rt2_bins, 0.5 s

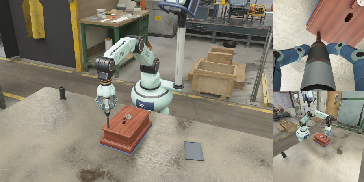R 594 -2 239, -4 -1 -100, 0 100 -1, 30, tips 0 -24 145, 22 10 145, -18 11 144. Base. Camera 1558 566 907, -82 -34 -45, -39 92 2

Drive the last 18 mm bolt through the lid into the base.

0 128 128 130 128 128 128 228 128 128 128 128 128 128 129 128 126 128 128 128
